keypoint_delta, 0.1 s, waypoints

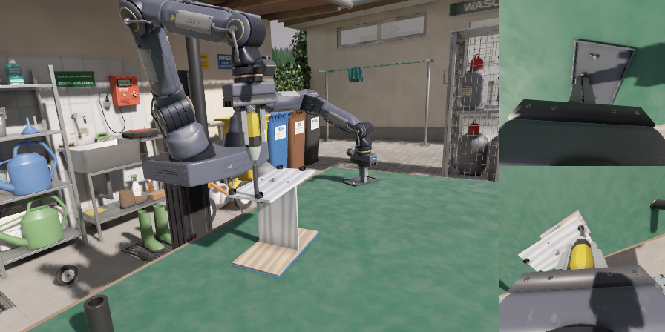R 0 103 721, 0 100 0, -85 0 -53, 33. L 480 420 1390, 3 100 2, -49 0 87, 2. Base. Camera 436, -2 23 97, 100 7 0

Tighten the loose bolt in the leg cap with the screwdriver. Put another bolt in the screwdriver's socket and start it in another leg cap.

R500500502474499479526499520 L501501501501499494496499502 B500501500
